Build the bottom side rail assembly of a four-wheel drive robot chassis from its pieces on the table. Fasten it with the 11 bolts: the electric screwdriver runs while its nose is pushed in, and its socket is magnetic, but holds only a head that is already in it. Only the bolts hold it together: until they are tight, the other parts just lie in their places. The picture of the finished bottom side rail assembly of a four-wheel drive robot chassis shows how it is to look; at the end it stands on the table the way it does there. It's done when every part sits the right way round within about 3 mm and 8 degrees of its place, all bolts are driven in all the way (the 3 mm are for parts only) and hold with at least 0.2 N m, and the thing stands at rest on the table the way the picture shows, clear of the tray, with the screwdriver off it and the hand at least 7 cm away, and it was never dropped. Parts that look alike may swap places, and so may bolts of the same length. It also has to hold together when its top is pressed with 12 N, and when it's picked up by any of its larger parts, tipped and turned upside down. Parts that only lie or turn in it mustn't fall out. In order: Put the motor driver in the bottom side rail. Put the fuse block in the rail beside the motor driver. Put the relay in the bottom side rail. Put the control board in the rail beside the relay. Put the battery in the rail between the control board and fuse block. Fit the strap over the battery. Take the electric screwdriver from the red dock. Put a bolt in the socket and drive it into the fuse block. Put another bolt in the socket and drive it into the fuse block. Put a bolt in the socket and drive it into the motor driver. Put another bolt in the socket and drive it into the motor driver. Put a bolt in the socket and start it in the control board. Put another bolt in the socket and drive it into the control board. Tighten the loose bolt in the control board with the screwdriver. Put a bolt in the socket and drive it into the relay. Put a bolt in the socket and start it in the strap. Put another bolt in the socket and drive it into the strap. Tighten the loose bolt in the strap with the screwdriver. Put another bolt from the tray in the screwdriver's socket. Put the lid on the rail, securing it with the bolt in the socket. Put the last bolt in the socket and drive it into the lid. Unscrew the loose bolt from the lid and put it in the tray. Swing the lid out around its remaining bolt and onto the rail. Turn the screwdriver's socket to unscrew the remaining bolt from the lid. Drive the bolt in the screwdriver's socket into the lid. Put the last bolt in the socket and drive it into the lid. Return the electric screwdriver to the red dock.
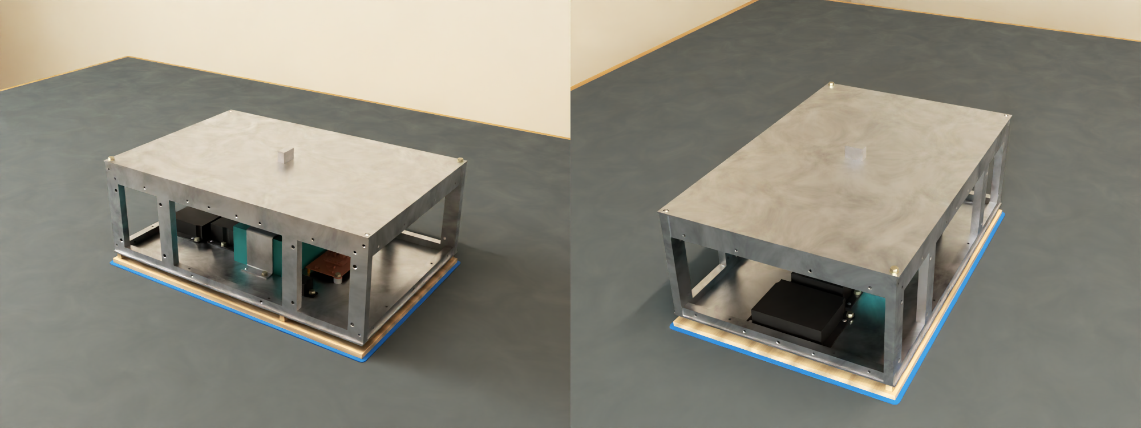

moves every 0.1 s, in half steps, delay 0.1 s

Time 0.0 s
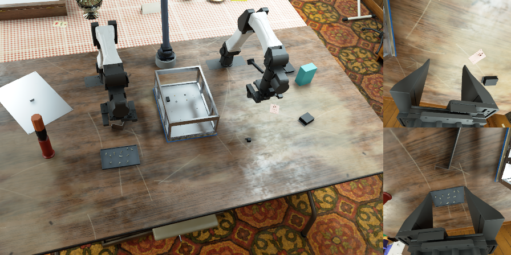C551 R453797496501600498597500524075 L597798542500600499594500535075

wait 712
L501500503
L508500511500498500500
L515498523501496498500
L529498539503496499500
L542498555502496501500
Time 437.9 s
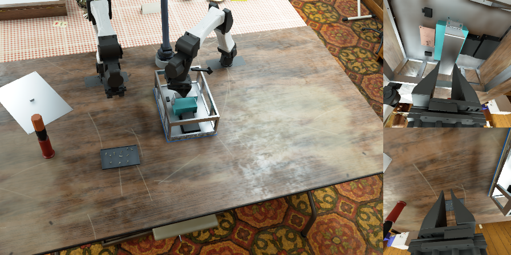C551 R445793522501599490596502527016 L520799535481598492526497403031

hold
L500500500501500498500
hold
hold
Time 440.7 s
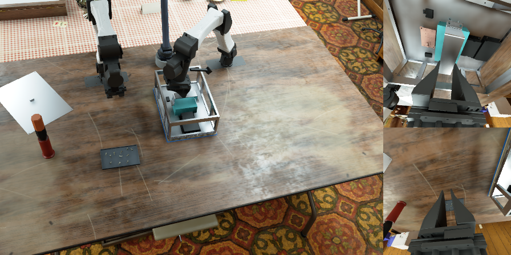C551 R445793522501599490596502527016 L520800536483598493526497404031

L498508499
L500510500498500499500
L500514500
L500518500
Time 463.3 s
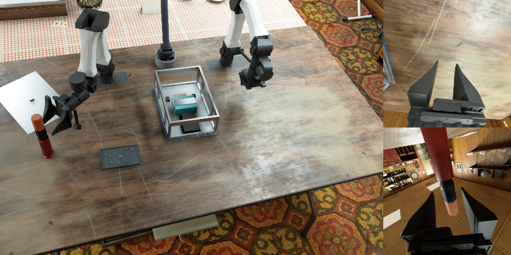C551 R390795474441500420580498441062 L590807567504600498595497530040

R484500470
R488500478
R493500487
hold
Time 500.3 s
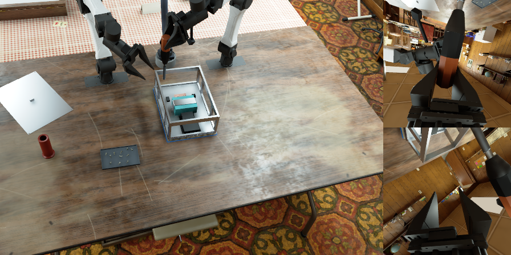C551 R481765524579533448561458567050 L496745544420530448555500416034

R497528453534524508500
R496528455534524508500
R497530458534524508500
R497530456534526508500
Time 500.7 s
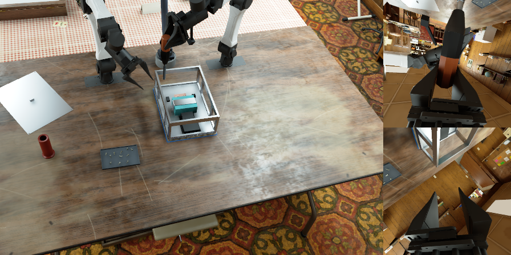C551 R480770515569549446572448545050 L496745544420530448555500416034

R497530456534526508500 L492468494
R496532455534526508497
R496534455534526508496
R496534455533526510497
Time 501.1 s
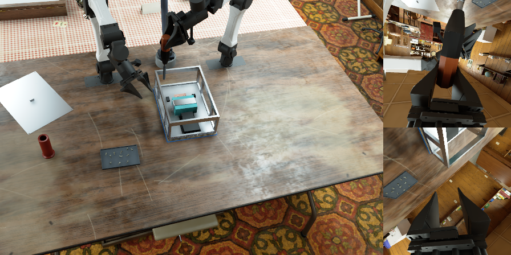C551 R480775507558562448580445523047 L496745544420530448555500416034

R495534453531528509500
R494534454531528509497
R494536454531528509500
R493536456530528511497
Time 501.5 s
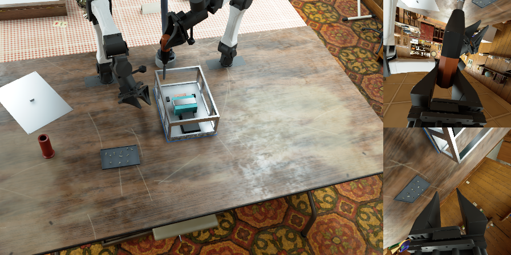C551 R479782497544577454585448494041 L496745544420530448555500416034

R493538456529530510500
R492538458529532510497
R488540458529532510500
R485542459527532509497
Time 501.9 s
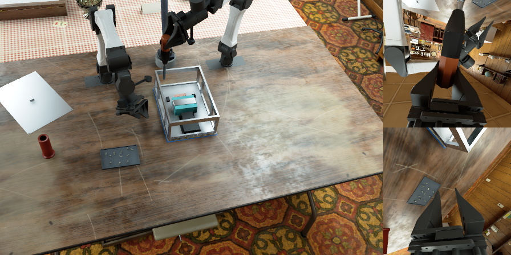C551 R478789489531588463584456468035 L496745544420530448555500416034

R484544461526532511500
R484546461526532511497
R481550461526532511500
R475554461526532511497
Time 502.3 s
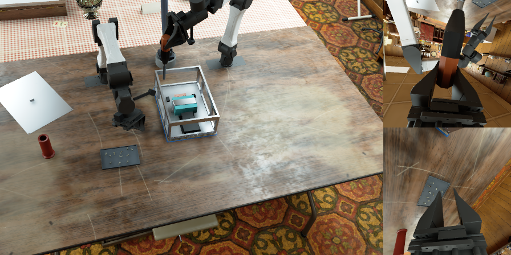C551 R475797481519595474577469444029 L496745544420530448555500416034

R471556461526534511500
R467560463524534510497
R462568469526532511500
R462568478524530510497
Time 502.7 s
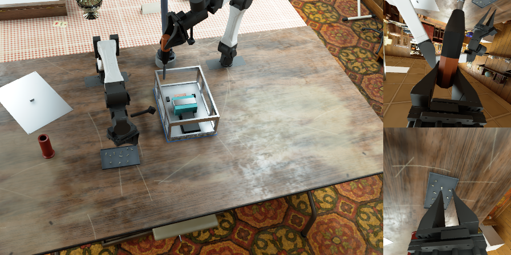C551 R470808474509599488564485424023 L496745544420530448555500416034

R462562486522526509500
R467550490519522507497
R476538495513516505500
R486524497507510504497
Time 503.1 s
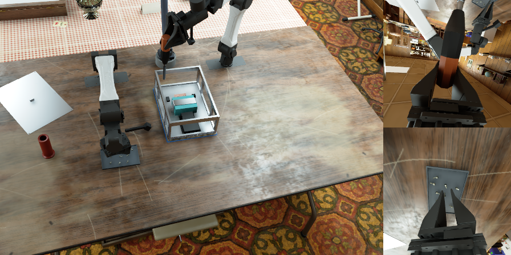C551 R464818471503600500552498415017 L496745544420530448555500416034

R492512498
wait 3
R498502499
R498502499502500501503
hold
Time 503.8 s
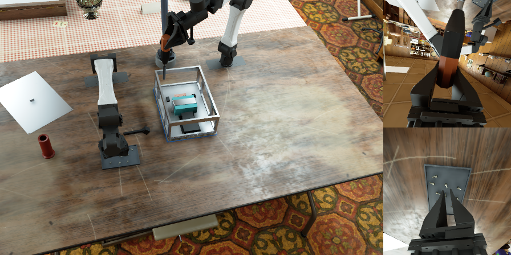C551 R462821470502600503549501413014 L496745544420530448555500416034

R498500499500500500497
hold
R500502500
hold
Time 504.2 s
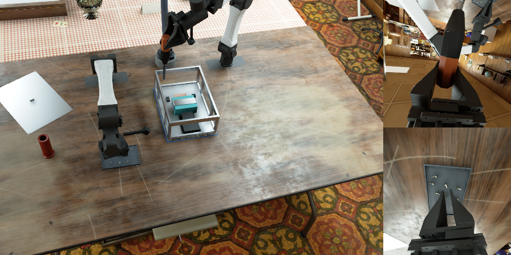C551 R462822470502600503549502413014 L496745544420530448555500416034

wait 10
R500506500
R500512500500496500500
R500518500501494498500
R500520500
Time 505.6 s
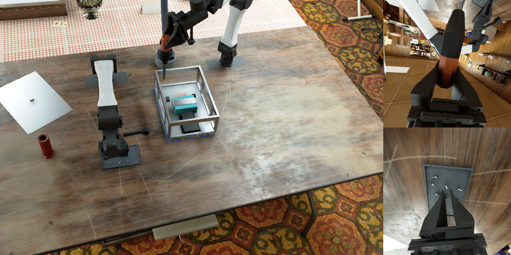C551 R462823470502600503549502413014 L496745544420530448555500416034

R502516501503496499500
hold
hold
hold
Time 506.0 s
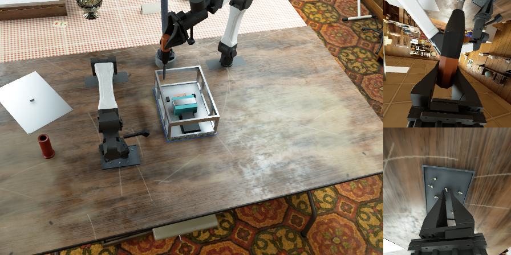C551 R462825470502600504552503414014 L496745544420530448555500416034

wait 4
R500502500500500500497
R500502500500500500496
hold
R500500500500500500497
hold
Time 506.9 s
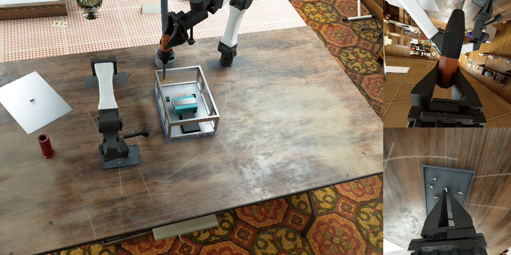C551 R462825470502600504552503414010 L496745544420530448555500416034

R500502500500500500497
hold
hold
hold
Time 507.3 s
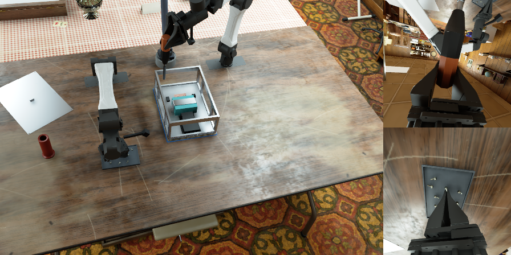C551 R462825470502600504552502414001 L496745544420530448555500416034

hold
R499500502500500500508
hold
hold
hold
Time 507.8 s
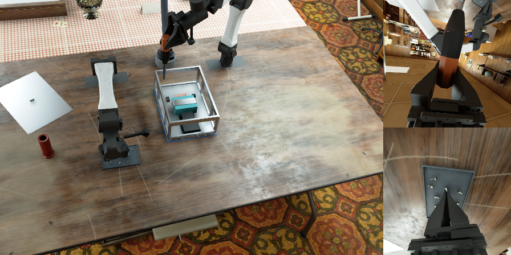C551 R462825470502600504552502414002 L496745544420530448555500416034

hold
hold
hold
hold
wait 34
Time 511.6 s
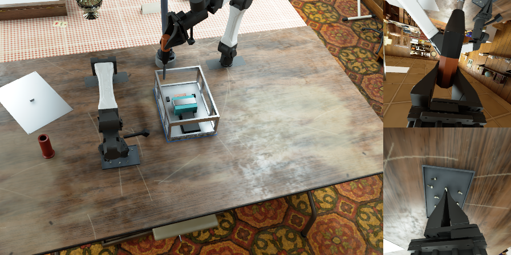C551 R462825470502600504552502414002 L496745544420530448555500416034

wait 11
L493470492488500510500
R499494502 L489470486487498512500
R502490505502500496500 L487472478487492518500
R503484513504500493500 L485472468484486523500
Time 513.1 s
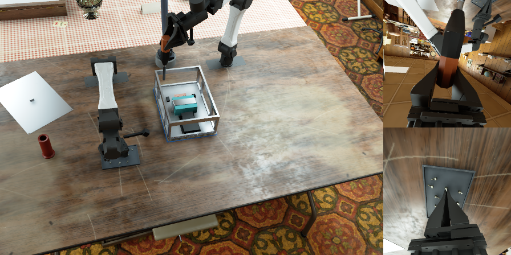C551 R462825470502600504552503414002 L496746543421529446556500417034

R505480521506502487500 L484474461483482529500
R503478533510504480500 L483474458482478536500
R505480543513504475500 L485474459482476540500
R505478552514506469500 L489474461481474542500
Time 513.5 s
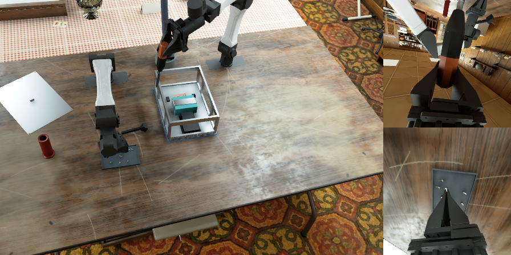C551 R463822475512599509550502414002 L494749537426518435566504425034

R506478555513508466500 L491474460478472543500
R506476559512508463500 L492472462477472542500
R505474561512508463500 L495472466478474540500
R509470563510508462500 L496472473479476537500
